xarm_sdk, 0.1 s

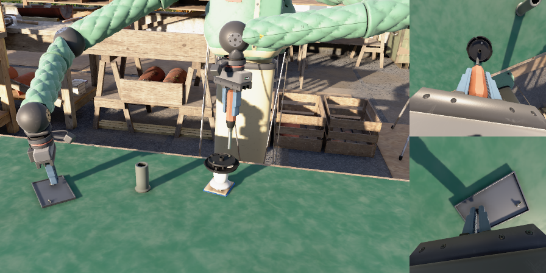R 814 -492 26, -6 12 -99, 90 44 0, 7. L 677 25 253, 4 1 -100, -64 -77 -3, 29. Base. Camera 1753 144 668, -89 -16 -42, -19 98 3
right.set_servo_cartesian([814.5, -492.2, 25.8, -179.8, -7.7, 116.1])
right.set_gripper_position(55)
left.set_servo_cartesian([677.4, 24.9, 253.4, -178.2, -1.5, -39.6])
left.set_gripper_position(221)
base.move(0.0, 0.0, 0.0)

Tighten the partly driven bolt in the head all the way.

right.set_servo_cartesian([814.5, -492.3, 27.0, -179.9, -7.7, 116.2])
right.set_gripper_position(66)
left.set_servo_cartesian([680.3, 28.4, 242.9, -179.4, -0.5, -39.6])
left.set_gripper_position(0)
